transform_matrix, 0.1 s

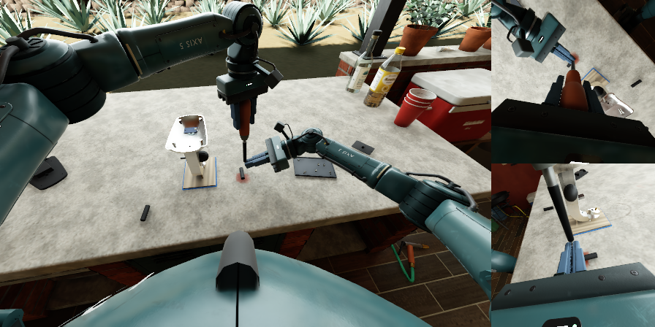R 525 -25 82, -5 91 -40, 100 6 0, 2. L 526 -11 243, -1 -1 -100, -53 85 0, 34. Base. Camera 109 -2 525, 68 -2 -73, -3 -100 0
right matrix: -0.022 0.998 -0.051 0.525 0.400 0.056 0.915 -0.025 0.916 0.000 -0.400 0.082; gripper: 0.002
left matrix: -0.850 -0.526 -0.014 0.526 -0.526 0.850 -0.013 -0.011 0.018 -0.004 -1.000 0.243; gripper: 0.034
base: 0.000 0.000 0.000

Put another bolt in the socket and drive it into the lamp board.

right matrix: -0.022 0.998 -0.051 0.524 0.399 0.055 0.915 -0.025 0.917 0.000 -0.399 0.082; gripper: 0.000
left matrix: -0.777 -0.630 -0.012 0.527 -0.630 0.777 -0.015 -0.012 0.019 -0.004 -1.000 0.243; gripper: 0.000
